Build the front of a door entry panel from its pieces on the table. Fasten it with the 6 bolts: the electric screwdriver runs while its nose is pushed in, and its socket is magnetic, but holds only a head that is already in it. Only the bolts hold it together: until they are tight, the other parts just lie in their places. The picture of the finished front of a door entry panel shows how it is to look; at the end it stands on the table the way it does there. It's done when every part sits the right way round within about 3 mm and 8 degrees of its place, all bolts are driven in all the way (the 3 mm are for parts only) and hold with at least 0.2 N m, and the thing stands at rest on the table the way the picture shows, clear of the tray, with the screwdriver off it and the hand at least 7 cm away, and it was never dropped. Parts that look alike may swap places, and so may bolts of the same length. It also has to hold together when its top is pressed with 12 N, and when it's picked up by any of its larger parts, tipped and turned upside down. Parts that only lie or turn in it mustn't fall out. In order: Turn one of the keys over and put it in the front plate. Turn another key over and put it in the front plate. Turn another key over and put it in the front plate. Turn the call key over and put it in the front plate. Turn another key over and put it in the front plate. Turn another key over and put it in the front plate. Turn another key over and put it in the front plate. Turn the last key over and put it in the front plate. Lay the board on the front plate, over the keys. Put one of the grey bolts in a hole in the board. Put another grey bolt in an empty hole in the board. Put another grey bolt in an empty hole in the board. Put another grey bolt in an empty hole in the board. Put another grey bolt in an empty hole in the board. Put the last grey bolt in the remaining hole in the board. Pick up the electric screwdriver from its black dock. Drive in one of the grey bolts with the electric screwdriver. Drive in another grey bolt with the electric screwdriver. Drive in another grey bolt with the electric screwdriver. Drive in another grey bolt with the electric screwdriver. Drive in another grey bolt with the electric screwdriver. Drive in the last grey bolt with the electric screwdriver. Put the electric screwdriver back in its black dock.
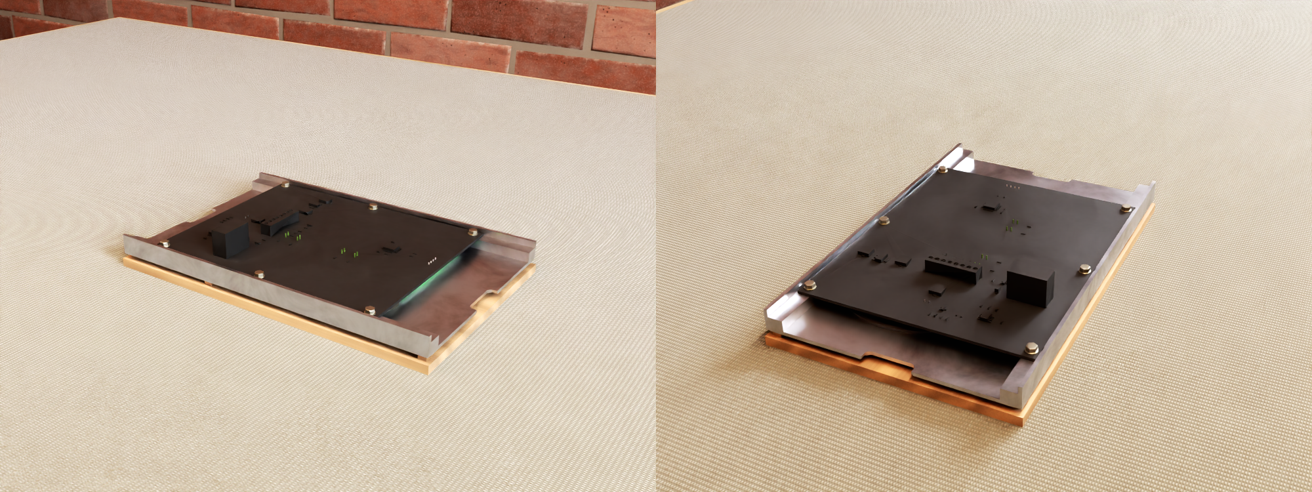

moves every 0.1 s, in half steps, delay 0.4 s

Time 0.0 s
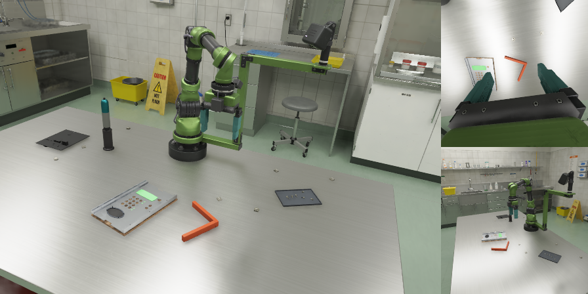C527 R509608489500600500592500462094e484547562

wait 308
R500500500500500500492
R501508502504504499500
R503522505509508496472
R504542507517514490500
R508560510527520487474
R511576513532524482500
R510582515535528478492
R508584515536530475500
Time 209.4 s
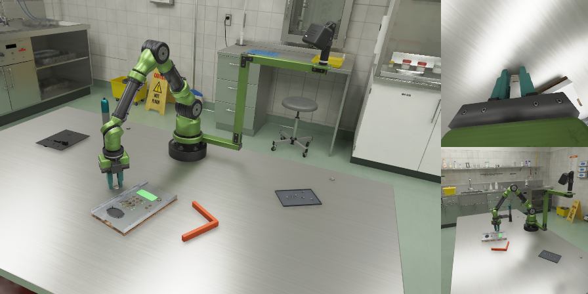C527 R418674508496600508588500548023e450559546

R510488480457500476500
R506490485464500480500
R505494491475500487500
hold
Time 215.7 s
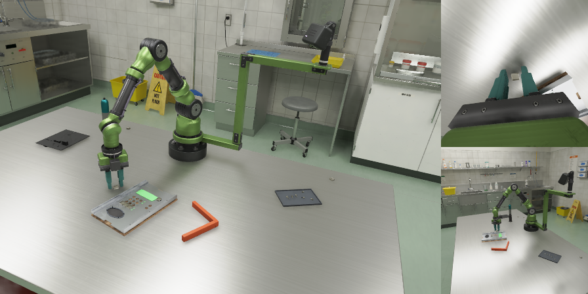C527 R418674507500600500590499544029e448558549

R500500500500500500497
hold
R500500500500500500497
hold
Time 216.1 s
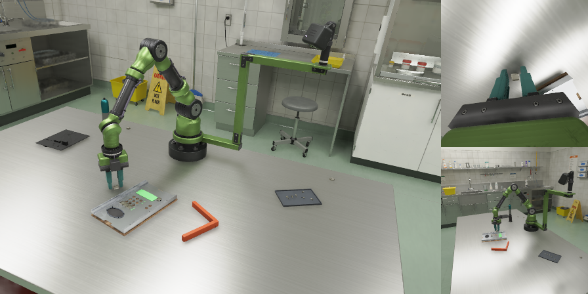C527 R418674507500600500590499544026e448558549

R500500500500500500497
hold
R500500500500500500497
hold
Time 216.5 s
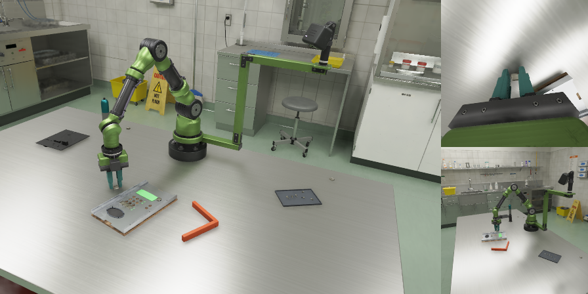C527 R418674507500600500590499544020e448558549

R500498500500500500497
hold
hold
R500494500
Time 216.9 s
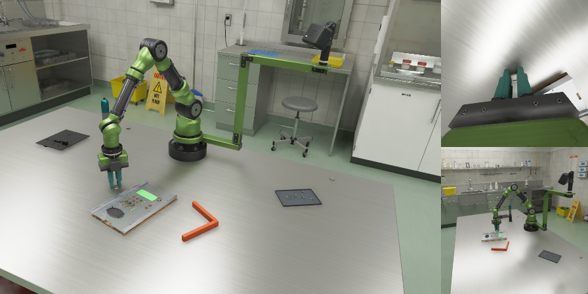C527 R418674507500600501590499544015e448558549

R501484498500502500500
R502472499500506500500
R507466498500516500500
R512468493500534500500
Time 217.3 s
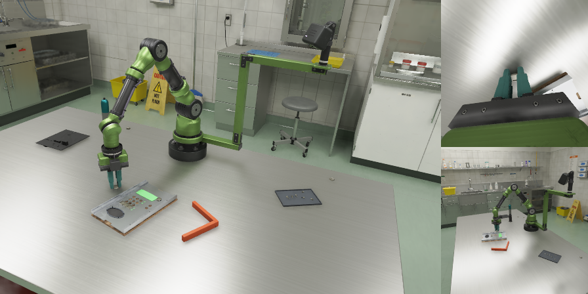C527 R418674507500600501590499544015e449558549

R519476491500554500500
R525484486500570500500
R529490485500582500500
R530492481500586500500
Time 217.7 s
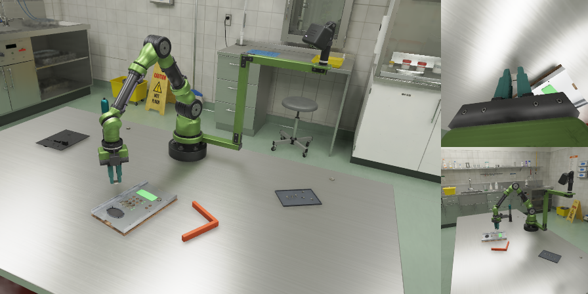C527 R420667507500600500595500531015e452555552

R528492481500586500500
R527494478500586500500
R529496479498588499500
R529500479498588499500
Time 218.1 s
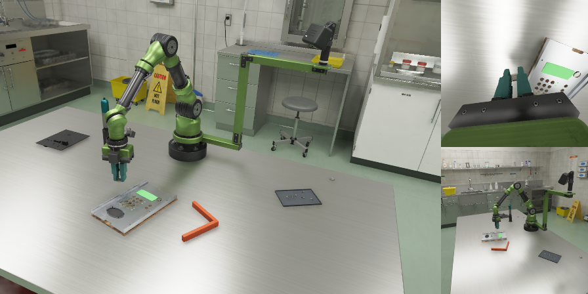C527 R426664503500600500596500473015e459554550

R527502476500588500500
R525504476501588498500
R525506476500586500500
R523506475500586500500
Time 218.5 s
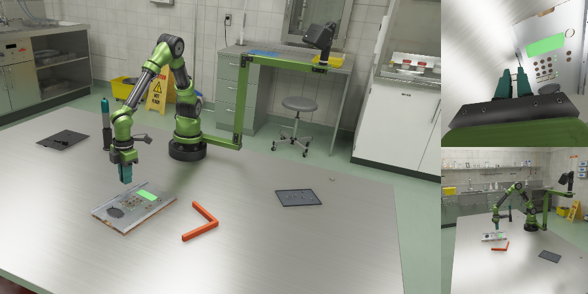C527 R432663499500600500560500420015e465554547

R521506475500586500500
R520510479500580500500
R518512480500570500500
R512518487498550499500
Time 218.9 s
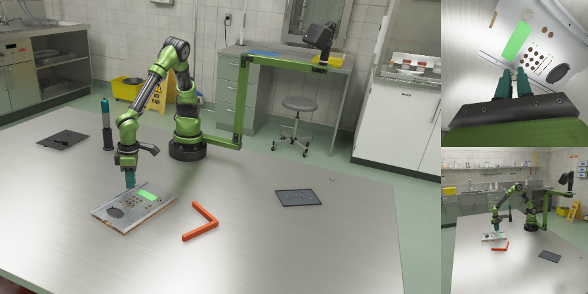C527 R437664493500600500498501400015e470556542

R506520491498530501500
R501518496500514500500
R500512500
R499506502500500500500
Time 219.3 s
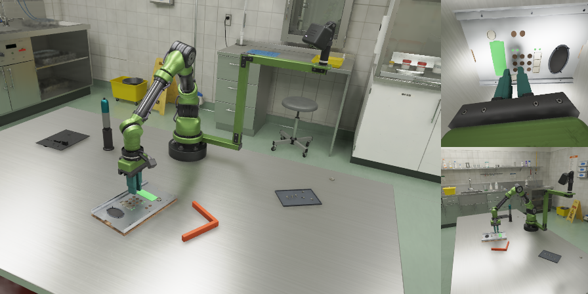C527 R441667489501600500449501414015e475559537

hold
R500500500
hold
hold
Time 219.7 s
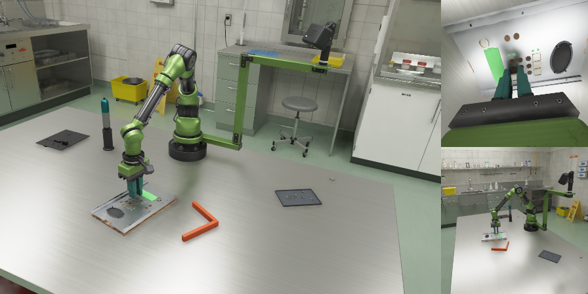C527 R441670489500600500443500418015e475561536

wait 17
R499502502
R498504501
R498506501500502500500
R500508500
R500508500
R500506500
hold
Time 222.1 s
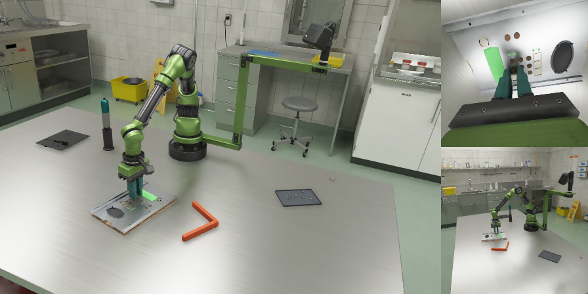C527 R441671489500600500443500418015e475561535

R500500500500500500515
R500500500500500500504
hold
R500496500
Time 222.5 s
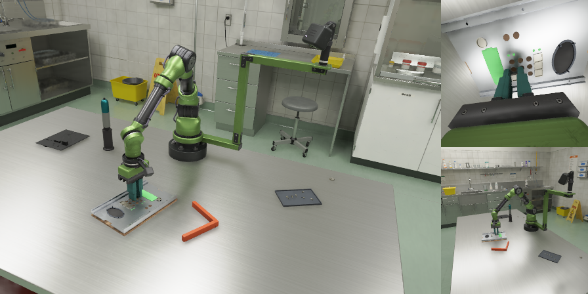C527 R441672489500600500443500418015e475561535

R500490500500500500508
R500484500
R500480500500500500514
R500482500
R500486500
hold
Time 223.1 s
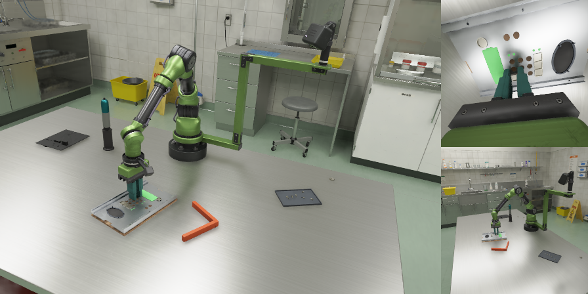C527 R441671489500600500443500418015e475561536

hold
hold
hold
hold
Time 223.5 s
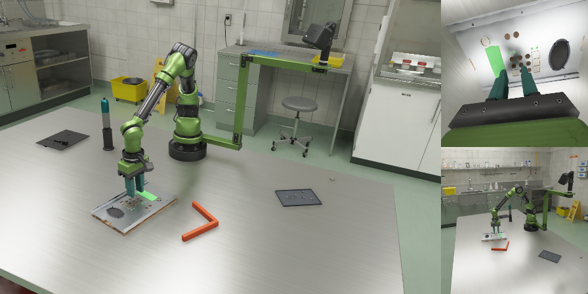C527 R441667489500600500443500418029e475559537

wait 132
R500498500
R501490502
R502480507500500500504
R508470523499504498500
R516460542497506495510
R522456562494510492500
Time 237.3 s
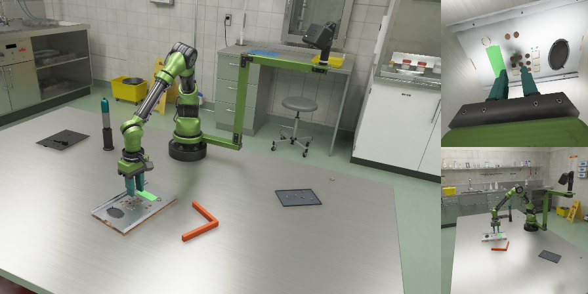C527 R441666489500600500443500418029e476559538

R528458578492512490514
R526462588492514490500
R518464592492516490500
R505466595491518487500
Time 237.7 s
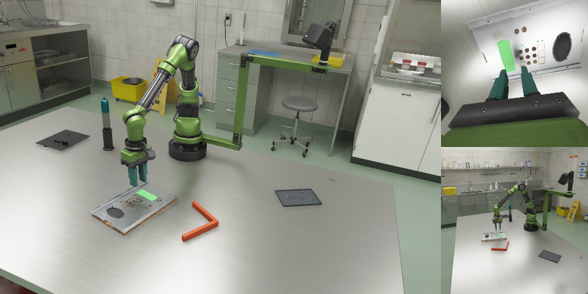C527 R444658498504600497439500421039e476552550

R493470595489520487500
R482474595487522486500
R474476595487522486500
R466478594487520488500e507518610
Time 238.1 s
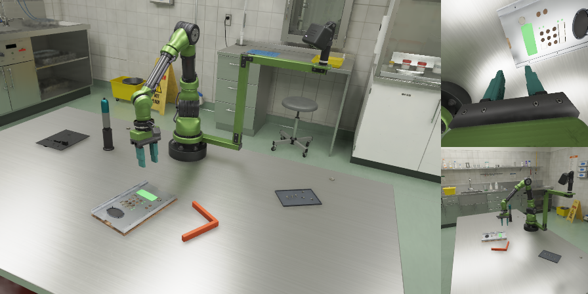C527 R448650518511599489430500429043e474544575

R460482595488520491500
R458486594488520491500
R457488596488518491500
R458490599488518492500e526524555
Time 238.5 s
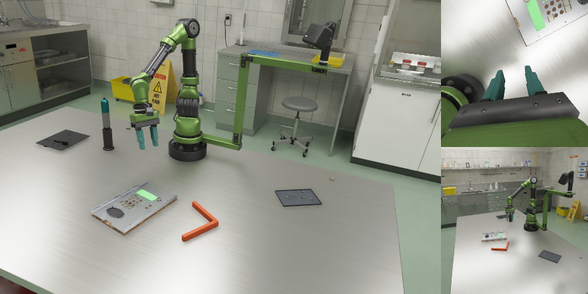C527 R443644538518595476419500441043e474546602

R458492599488518492500
R460496599487518494500
R462498602487520494500e514522539
R464502602485520494500
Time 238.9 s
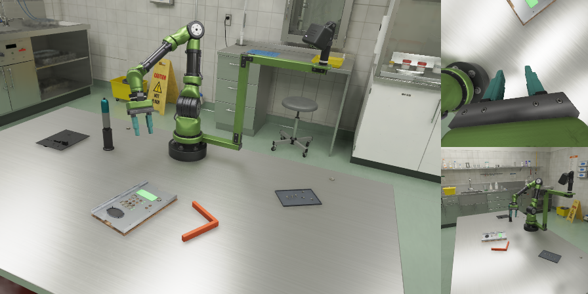C527 R434642559520591463412500453043e480551617

R466504603485520494500
R466508601485520496500
R462514600483522495500
R456518594483522495500e486554560
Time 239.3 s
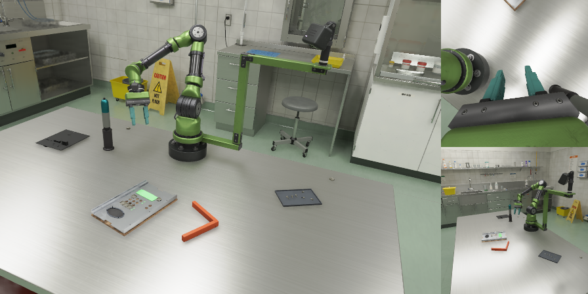C527 R426641580518584449406500466043e483557627

R449520588484520498500
R439522581484520498500
R429524572484520498500
R419526563486518498500
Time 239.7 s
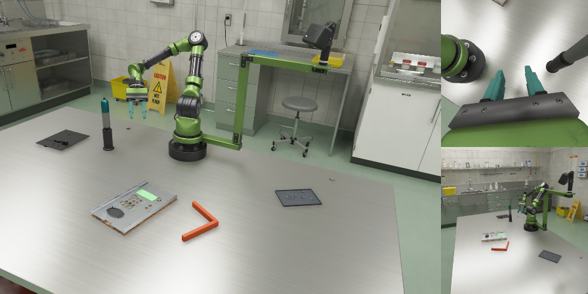C527 R418644601512575435402500481043e481566639

R414528555487518501500
R412530550487516501500
R411530546489516501500
R419534540491514502500
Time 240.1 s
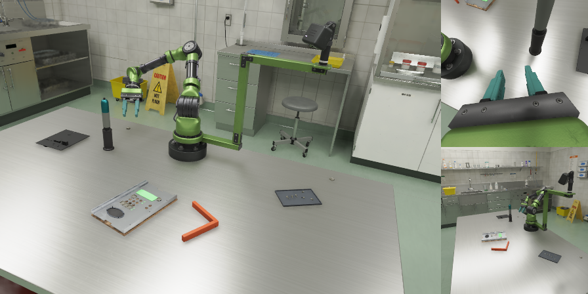C527 R403649616504566425400501495043e472580650

R428538534491514504500
R448542523493510502500
R467542514498506501500
R483532508
